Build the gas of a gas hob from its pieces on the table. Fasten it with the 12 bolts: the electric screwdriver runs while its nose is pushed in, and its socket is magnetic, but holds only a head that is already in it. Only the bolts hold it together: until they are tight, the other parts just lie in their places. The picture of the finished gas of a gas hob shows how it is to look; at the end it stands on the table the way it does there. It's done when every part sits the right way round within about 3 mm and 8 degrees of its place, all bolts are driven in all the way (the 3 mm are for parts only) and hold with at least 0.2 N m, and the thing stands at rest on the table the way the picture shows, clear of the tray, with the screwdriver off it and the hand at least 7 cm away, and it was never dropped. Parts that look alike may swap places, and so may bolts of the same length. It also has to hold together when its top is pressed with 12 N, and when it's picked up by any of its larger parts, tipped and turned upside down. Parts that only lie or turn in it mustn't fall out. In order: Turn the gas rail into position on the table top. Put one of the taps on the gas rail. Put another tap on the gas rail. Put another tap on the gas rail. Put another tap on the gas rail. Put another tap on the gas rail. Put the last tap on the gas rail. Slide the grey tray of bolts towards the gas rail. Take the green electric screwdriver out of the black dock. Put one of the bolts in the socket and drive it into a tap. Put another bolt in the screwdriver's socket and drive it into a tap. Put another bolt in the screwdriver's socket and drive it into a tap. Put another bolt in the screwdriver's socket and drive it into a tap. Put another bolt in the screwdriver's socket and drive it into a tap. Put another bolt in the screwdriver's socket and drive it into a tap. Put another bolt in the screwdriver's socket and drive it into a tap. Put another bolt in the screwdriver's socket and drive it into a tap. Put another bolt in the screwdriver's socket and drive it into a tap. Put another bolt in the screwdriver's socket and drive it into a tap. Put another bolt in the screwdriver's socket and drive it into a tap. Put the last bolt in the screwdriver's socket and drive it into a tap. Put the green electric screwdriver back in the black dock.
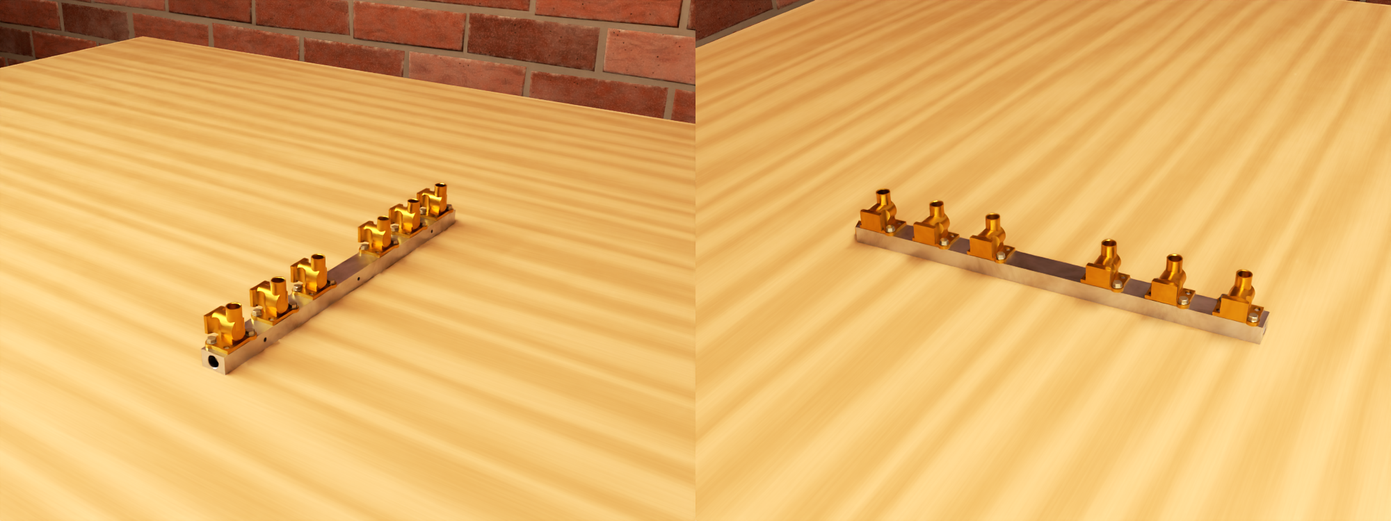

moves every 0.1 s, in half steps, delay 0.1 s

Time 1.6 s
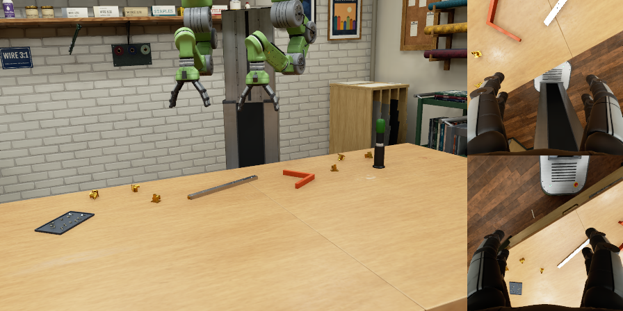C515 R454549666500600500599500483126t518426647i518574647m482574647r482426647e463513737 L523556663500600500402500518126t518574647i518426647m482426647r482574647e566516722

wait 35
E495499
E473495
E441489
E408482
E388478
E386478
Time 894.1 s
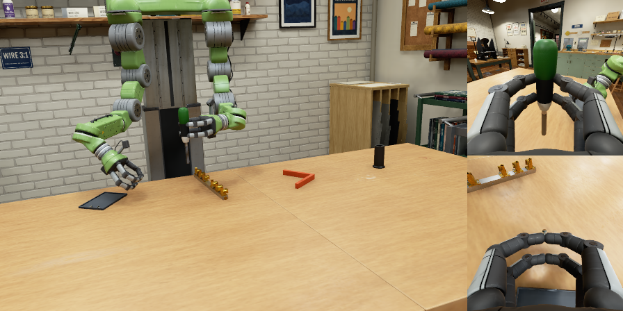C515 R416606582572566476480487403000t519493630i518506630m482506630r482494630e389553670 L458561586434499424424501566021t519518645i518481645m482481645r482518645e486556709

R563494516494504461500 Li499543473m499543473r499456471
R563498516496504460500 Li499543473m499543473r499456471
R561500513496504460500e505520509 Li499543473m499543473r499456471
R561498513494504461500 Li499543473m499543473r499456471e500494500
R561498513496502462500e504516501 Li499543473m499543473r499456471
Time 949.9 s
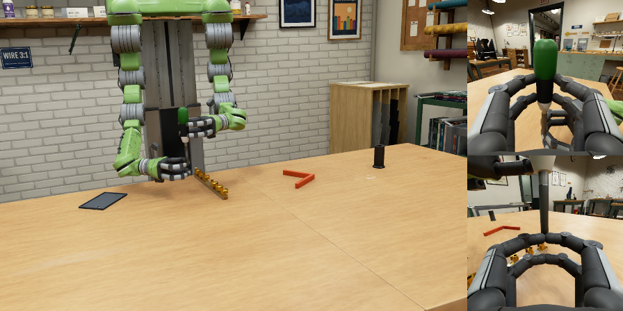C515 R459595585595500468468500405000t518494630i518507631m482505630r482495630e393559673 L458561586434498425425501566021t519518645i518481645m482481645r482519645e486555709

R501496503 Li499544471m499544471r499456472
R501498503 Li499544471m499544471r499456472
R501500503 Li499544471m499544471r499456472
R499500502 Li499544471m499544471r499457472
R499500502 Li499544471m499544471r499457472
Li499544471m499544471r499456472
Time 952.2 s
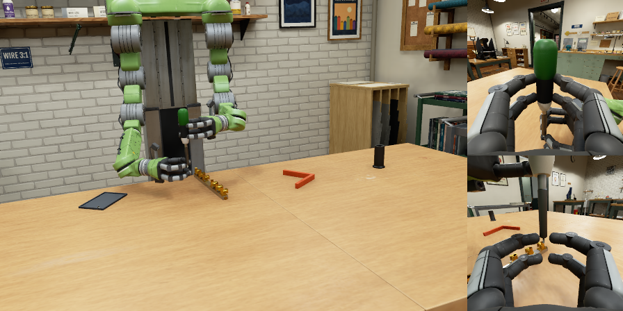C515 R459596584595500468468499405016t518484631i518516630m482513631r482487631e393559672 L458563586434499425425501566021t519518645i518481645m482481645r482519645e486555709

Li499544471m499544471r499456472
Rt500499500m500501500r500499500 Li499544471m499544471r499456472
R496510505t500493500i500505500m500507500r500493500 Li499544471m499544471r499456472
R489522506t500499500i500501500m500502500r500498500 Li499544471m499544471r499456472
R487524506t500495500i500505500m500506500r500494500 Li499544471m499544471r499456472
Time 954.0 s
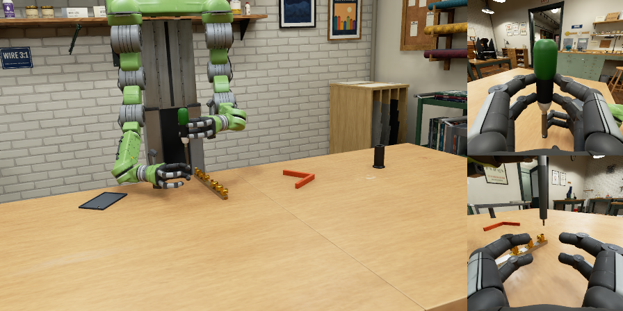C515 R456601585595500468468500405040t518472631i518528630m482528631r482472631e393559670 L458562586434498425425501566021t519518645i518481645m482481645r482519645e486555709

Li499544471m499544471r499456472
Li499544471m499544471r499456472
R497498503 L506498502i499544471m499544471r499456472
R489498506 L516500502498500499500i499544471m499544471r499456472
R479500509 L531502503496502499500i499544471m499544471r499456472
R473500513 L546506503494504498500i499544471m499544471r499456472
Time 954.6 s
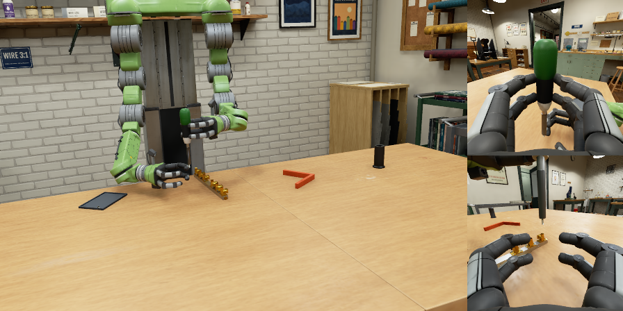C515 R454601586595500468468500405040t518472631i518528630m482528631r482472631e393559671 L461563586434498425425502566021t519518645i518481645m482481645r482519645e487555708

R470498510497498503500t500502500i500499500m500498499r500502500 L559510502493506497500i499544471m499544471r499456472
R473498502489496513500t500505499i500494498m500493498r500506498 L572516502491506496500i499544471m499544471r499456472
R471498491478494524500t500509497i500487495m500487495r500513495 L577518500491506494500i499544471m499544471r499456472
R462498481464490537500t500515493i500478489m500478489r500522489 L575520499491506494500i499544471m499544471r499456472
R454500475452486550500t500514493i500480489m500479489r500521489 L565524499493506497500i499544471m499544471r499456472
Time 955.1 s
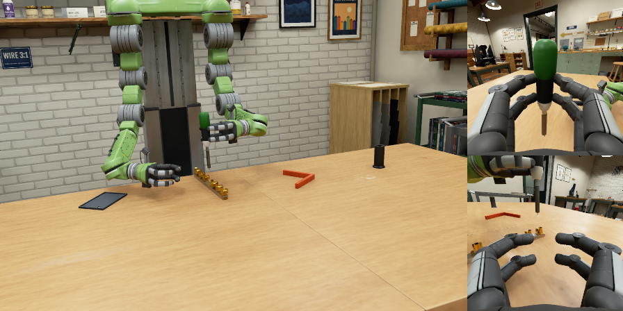C515 R447602586595508470472485405024t518479629i518519627m482519628r482481628e392559672 L478566586430495429428509569021t519518645i518481645m482481645r482519645e492556702

R446500474447482559500t500515493i500480489m500479488r500521488 L547534501494504498500i499544471m499544471r499456472
R439498474443478564500t500509498i500489498m500489497r500511497 L529540503i499544471m499544471r499456472
R437496473443474564500t500510499i500489499m500485495r500515495 L514542503i499544471m499544471r499456472e515492478
R439496474444470562500i500490498m500487496r500513495 L504538501i499544471m499544471r499456472
R441498470449464559500t500510496i500489496m500486494r500514494 L500530500i499544471m499544471r499456472
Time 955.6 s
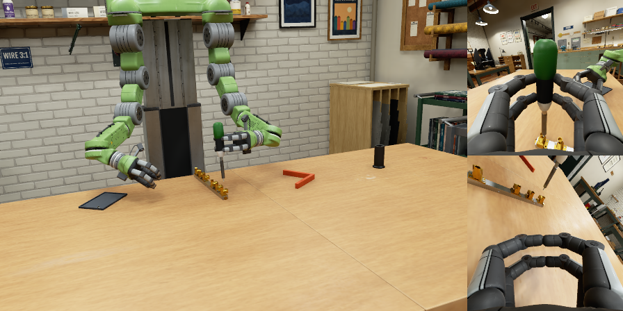C515 R432603579586544475511435425000t518492626i518504624m482506624r482494625e390557669 L487576586428493431430512571021t519518645i518481645m482481645r482519645e498554695

R444500472453460559500t500495504i500508506m500507506r500493506 L497520501i499544471m499544471r499456472
R447498475459458555500m500507505 L499508502i499544471m499544471r499456472
R450500478463456552500 Li499544471m499544471r499456472
R447502477466450553500r500497501 Li499544471m499544471r499456472
R444502474467442556500 Li499544471m499544471r499456472
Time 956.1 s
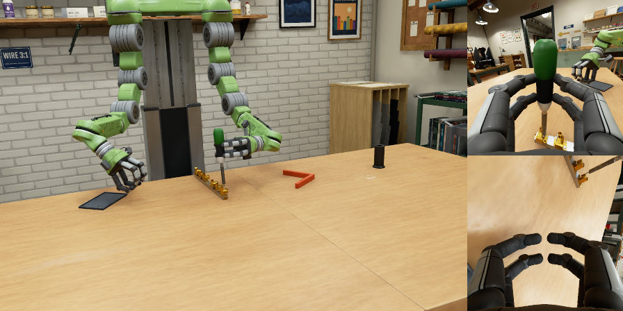C515 R417604571565573480567432468007t518488630i518511630m482512630r482488631e388554661 L487580586428494430430512571021t519518645i518481645m482481645r482519645e499554693

R443502471472438556500 Li499544471m499544471r499456472
R441504469476434555500 Li499544471m499544471r499456472
R440504466481432553500 Li499544471m499544471r499456472
R441504469485430550500 Li499544471m499544471r499456472
R446504473487432549500 Li499544471m499544471r499456472
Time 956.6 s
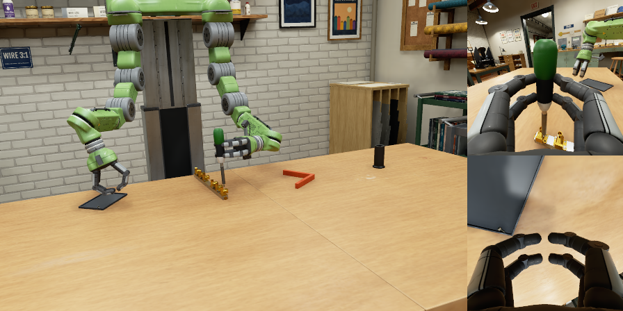C515 R400606563532594490591472530008t518488631i518512631m482512630r482488631e388549648 L487580585429494430430512571021t519518645i518481645m482481645r482519645e499554693

R455510478491440544500 Li499544471m499544471r499456472
R467524485493456534500 Li499544471m499544471r499456472
R481536493494474521500 Li499544471m499544471r499456472
R492536499496488509500 Li499544471m499544471r499456472
R497526503 Li499544471m499544471r499456472
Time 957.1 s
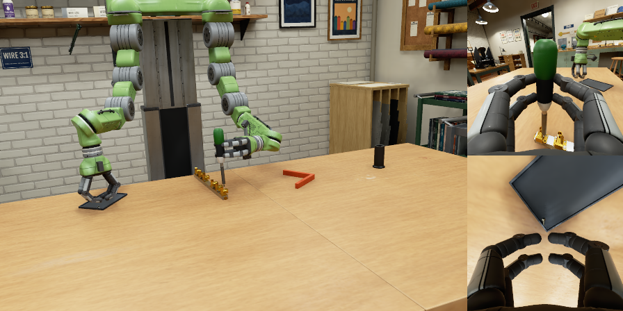C515 R390612558507599492575500566008t518488631i518512631m482512630r482488631e390548640 L487580586429494430430512571021t519518645i518481645m482481645r482519645e499554693

Li499544471m499544471r499456472
Li499544471m499544471r499456472
Li499544471m499544471r499456472
Li499544471m499544471r499456472
Li499544471m499544471r499456472
Li499544471m499544471r499456472
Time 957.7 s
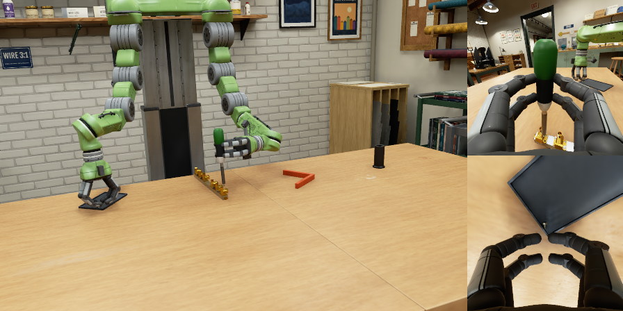C515 R390615558507599491575501566008t518488631i518512631m482512630r482488631e390548641 L487580586429494430430512571021t519518645i518481645m482481645r482519645e499554693

Li499544471m499544471r499456472
Li499544471m499544471r499456472
Li499544471m499544471r499456472
Li499544471m499544471r499456472
Li499544471m499544471r499456472
Li499544471m499544471r499456472
Li499544471m499544471r499456472
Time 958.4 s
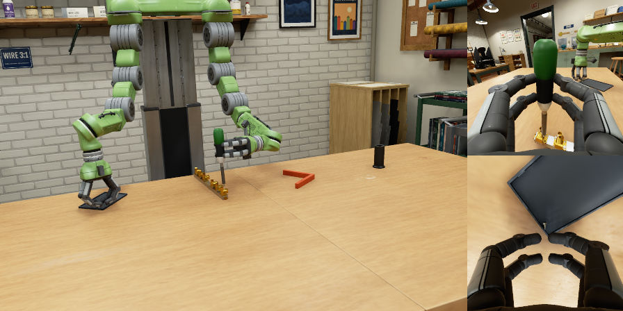C515 R390615558507599491575500566008t518488631i518512631m482512630r482488631e390548641 L487580586429494430430512571021t519518645i518481645m482481645r482519645e499554693

Li499544471m499544471r499456471
Li499544471m499544471r499456471
L499498502i499544471m499544471r499456472
L499506502498502499500i499544471m499544471r499456472
L497514501i499544471m499544471r499456472
L499518502i499544471m499544471r499456471
L501514503i499544471m499544471r499456471
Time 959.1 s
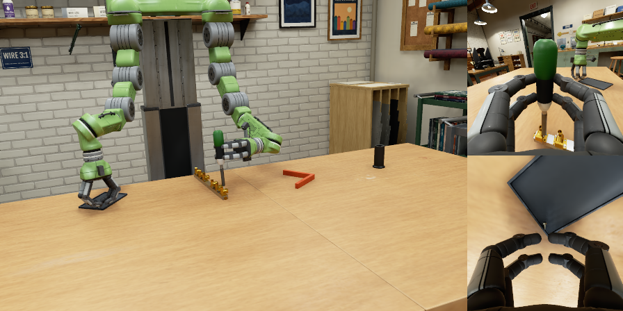C515 R390615558507599491575500566008t518488631i518512631m482512630r482488631e390548641 L487583585428493431431513571021t519518645i518481645m482481645r482519645e500554691

L501508503i499544471m499544471r499456471
R499498502 Li499544471m499544471r499456472
Li499544471m499544471r499456472
Li499544471m499544471r499456471
Li499544471m499544471r499456471
Li499544471m499544471r499456471
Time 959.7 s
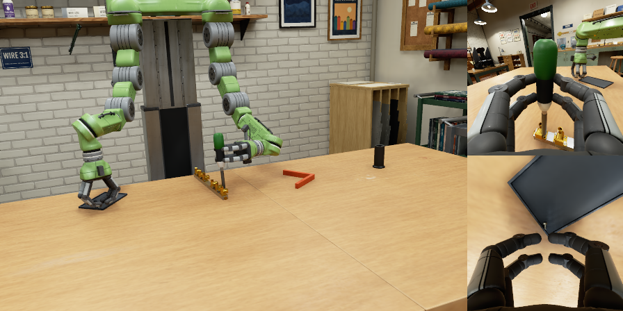C515 R390615558507599491575500566008t518488631i518512631m482512630r482488631e390548641 L487584585428494431431513571021t519518645i518481645m482481645r482519645e500554691

R501498503 Li499544471m499544471
Li499544471m499544471
Li499544471m499544471
Li499544471m499544471
Li499544471m499544471
Li499544471m499544471
Li499544471m499544471
Li499544471m499544471
Li499544471m499544471
L499500504i499544471m499544471
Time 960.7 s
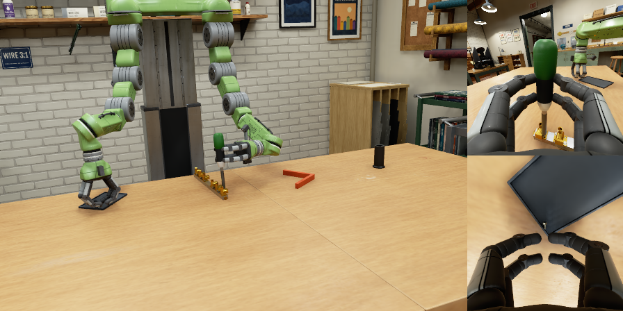C515 R390615558507599491575500566008t518488631i518512631m482512630r482488631e390548641 L487584585428494431431513571021t519518645i518481645m482481645r482519645e500554691

L499504504500498500500i499544471m499544471
L497504503i499544471m499544471
L496500505i499544471m499544471
L499498504i499544471m499544471
L504500501i499544471m499544471
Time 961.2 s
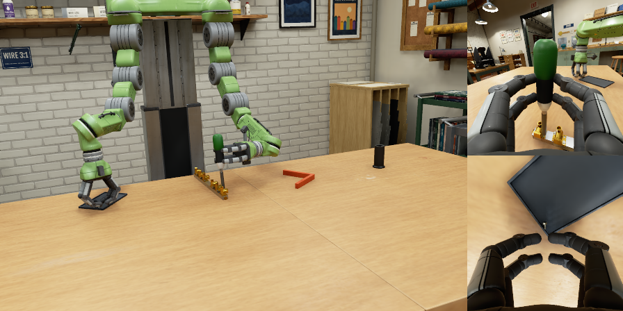C515 R390615558507599491575500566008t518488631i518512631m482512630r482488631e390548641 L486585586429494430430513570021t519518645i518481645m482481645r482519645e500554691

L503500499i499544471m499544471
L496496499i499544471m499544471
Li499544471m499544471
L498498506i499544471m499544471
Li499544471m499544471
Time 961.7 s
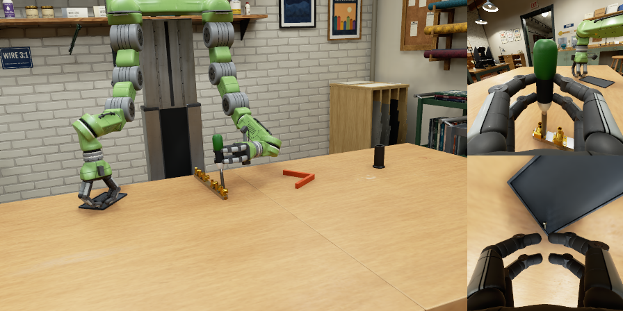C515 R390615558507599491575500566008t518488631i518512631m482512630r482488631e390548641 L486585585429494430430513570021t519518645i518481645m482481645r482519645e500554691

Li499544471m499544471
Li499544471m499544471
Li499544471m499544471
Li499544471m499544471
Li499544471m499544471
Li499544471m499544471
Li499544471m499544471
Li499544471m499544471
Li499544471m499544471
Li499544471m499544471
Li499544471m499544471
Li499544471m499544471
Li499544471m499544471
Li499544471m499544471
L503498499504500501500i499544471m499544471
L504498495507500505500i499544471m499544471
L506496491510500506500i499544471m499544471
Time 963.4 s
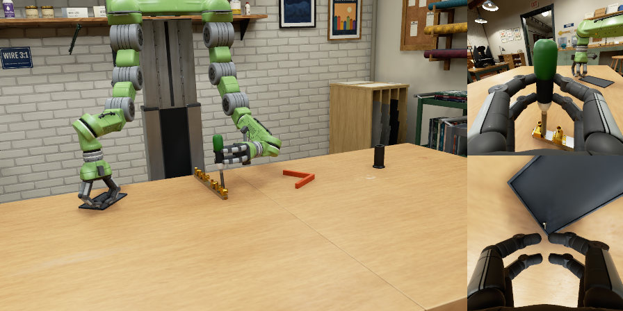C515 R390615558507599491575500566008t518488631i518512631m482512630r482488631e390548641 L486586585429495430430511571021t519518645i518481645m482481645r482519645e500554691

L506496490513500505500i499544471m499544471
L506498491511500504500i499544471m499544471
L505498493509500504500i499544471m499544471
L503498497i499544471m499544471
L503496499m499544471
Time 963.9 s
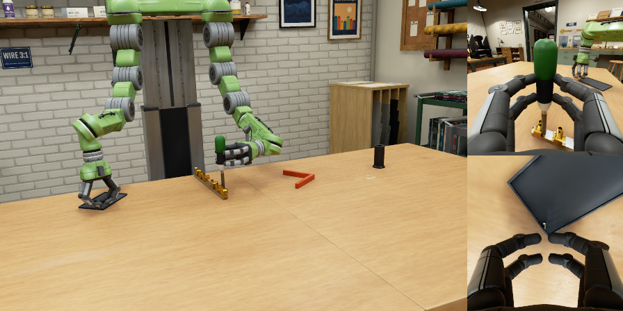C515 R390615558507599491575500566008t518488631i518512631m482512630r482488631e390548641 L488586582429498430430502571021t519518645i518481645m482481645r482519645e501552688

Li499544471m499544471
Li499544471m499544471
Li499544471m499544471
Li499544471m499544471
Li499544471m499544471
L499500504m499544471
L499504504m499544471
L500508504m499544471
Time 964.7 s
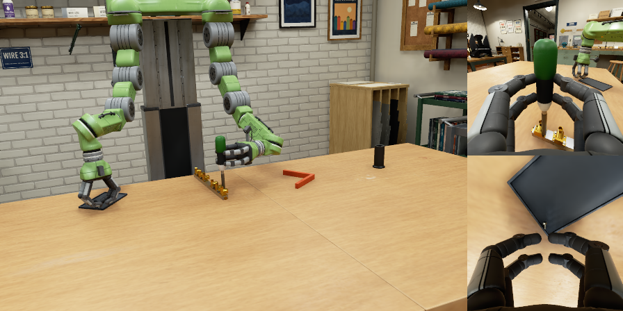C515 R390615558507599491575500566008t518488631i518512631m482512630r482488631e390548641 L488586582429498430430502571021t519518645i518481645m482481645r482519645e501552688

L500508504m499544471
L500510504m499544471
L500508504m499544471
L500508504502502501500m499544471
L500508504m499544471
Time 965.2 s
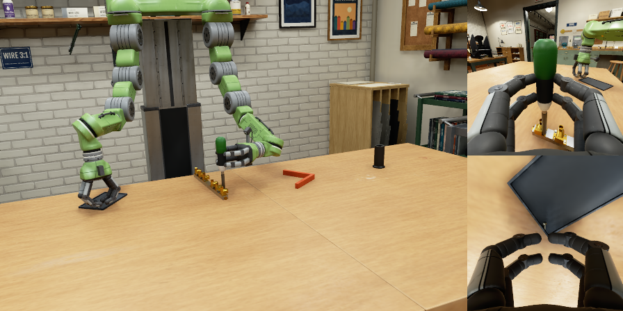C515 R390615558507599491575500566008t518488631i518512631m482512630r482488631e390548641 L488587582429498430430502571021t519518645i518481645m482481645r482519645e502552687

Lm499544471
L500508504m499544471
hold
hold
hold
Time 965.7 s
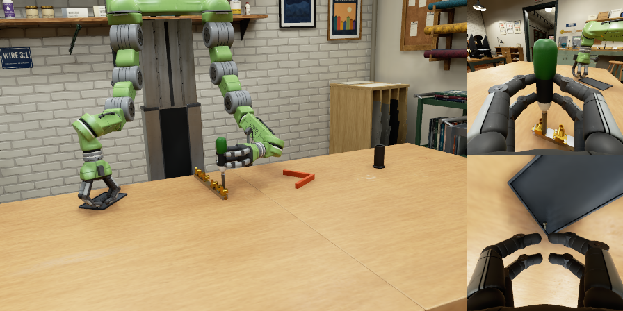C515 R390615558507599491575500566008t518488631i518512631m482512630r482488631e390548641 L488587582428497430430502572021t519518645i518481645m482481645r482519645e502552686

hold
hold
hold
hold
L500508506
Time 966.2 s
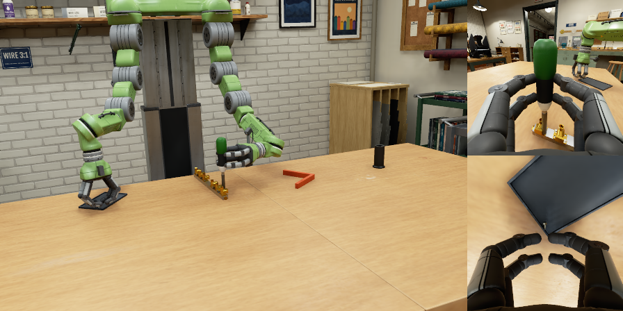C515 R390615558507599491575500566008t518488631i518512631m482512630r482488631e390548641 L488587582428497430430501572021t519518645i518481645m482481645r482519645e502552686

hold
L499508504
hold
hold
hold
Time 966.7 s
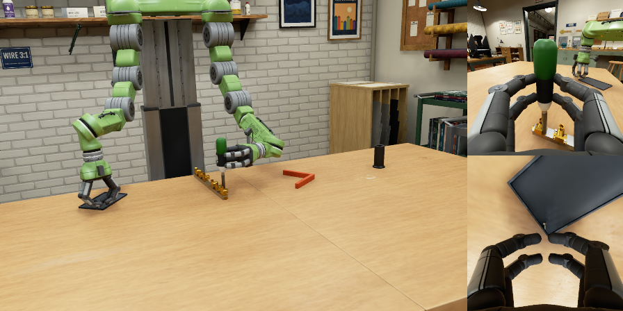C515 R390615558507599491575500566008t518488631i518512631m482512630r482488631e390548641 L488588582428497430430501572021t519518645i518481645m482481645r482519645e502552686

hold
hold
hold
hold
L498508506
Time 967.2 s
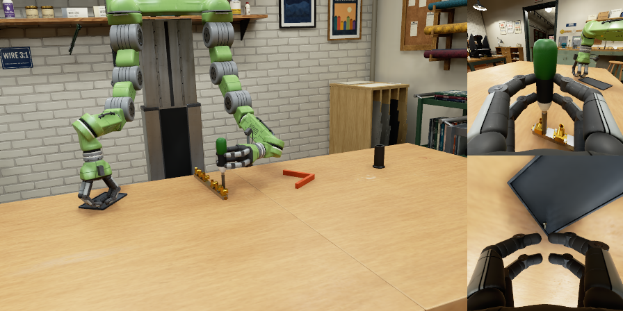C515 R390615558507599491575500566008t518488631i518512631m482512630r482488631e390548641 L488588582428497430430501572021t519518645i518481645m482481645r482519645e502552686

hold
L500506506
hold
hold
hold
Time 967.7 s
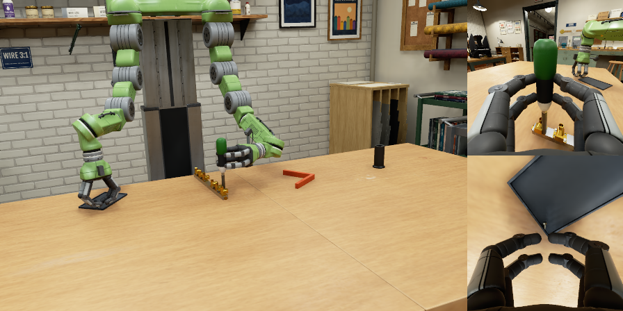C515 R390615558507599491575500566008t518488631i518512631m482512630r482488631e390548641 L488588582428497430430501572021t519518645i518481645m482481645r482519645e502552686

hold
hold
Li500544472
hold
Lt499468483i500540476m500541475r500454468
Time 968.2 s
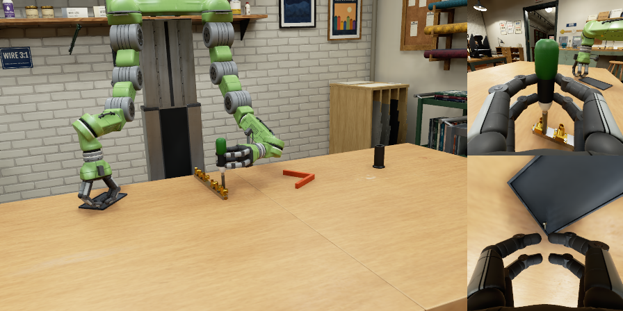C515 R390615558507599491575500566008t518488631i518512631m482512630r482488631e390548641 L489588582429497430430502571021t519521647i518484643m482484643r482521647e502552686

Lt499466481i500537479m500538478r500452466
hold
Lt500467482i500539477m500540476r500453467
L499506504t500468483i500540475m500541474r500454468
Li500541475
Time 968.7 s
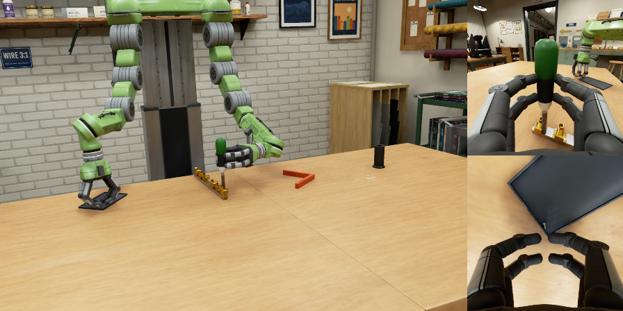C515 R390615558507599491575500566008t518488631i518512631m482512630r482488631e390548641 L488588582428498430430502572021t519519646i518482644m482482644r482520646e502552687

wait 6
Lm500541475
hold
hold
hold
Li500540476
hold
hold
hold
hold
Lr500454467
hold
hold
hold
hold
L499500504
L499496504t500468482
L499496504
L500498504500500500500t500473487i500534483m500534482r500460476
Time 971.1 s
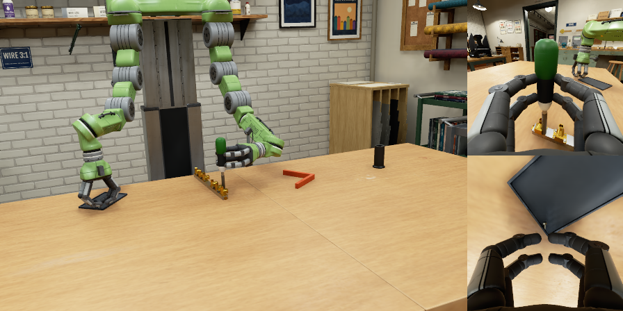C515 R390615558507599491575500566008t518488631i518512631m482512630r482488631e390548641 L488587582428498430430501572021t519519646i518482644m482482644r482519646e502552687

Lt500489496i500514495m500515495r500483493
Lt500501500i500501500m500501500r500501500
Li500499500m500499500r500501500
Lt500502500r500501500
L499500502t500501500i500499500m500499500r500501500
Lt500503500i500498500m500498500r500503500
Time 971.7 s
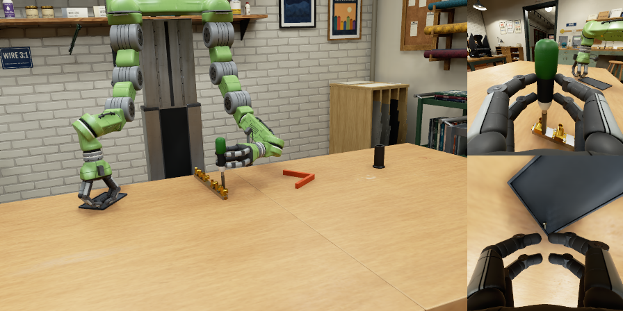C515 R390615558507599491575500566008t518488631i518512631m482512630r482488631e390548641 L488587582428498430430501572026t519522646i518480645m482479645r482522646e502552687

Li500497499m500498499
Li500498499
Lt500501500i500498501m500498501r500502500
Li500499501m500499501
Li500499501m500499501
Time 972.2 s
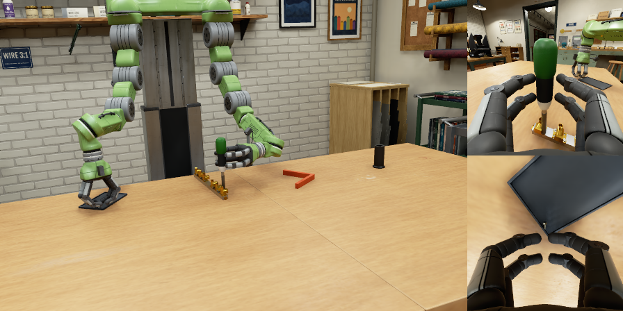C515 R390615558507599491575500566008t518488631i518512631m482512630r482488631e390548641 L488588582428498430430501572032t519525646i518477645m482477645r482525647e502552687

hold
Li500499500m500499500
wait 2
Lt500501500
Li500499501m500499501
hold
Li500499501m500499501
